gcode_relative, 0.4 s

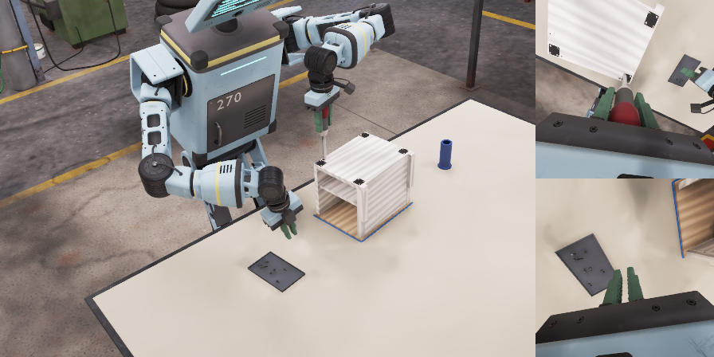R 514 -144 111, 0 23 -97, 6 97 23, 11. L 418 77 341, -1 1 -100, 26 -97 -1, 36. Base. Camera 1652 -916 1272, -69 44 -57, 59 80 -10

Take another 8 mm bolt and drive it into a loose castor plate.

T1 G91 G1 X24.3 Y-29.2 Z-46.6 A-10.3 B-1.5 C26.3 S10.6
T2 G91 G1 X0.0 Y0.0 Z0.0 A0.0 B0.0 C0.0 S25.8
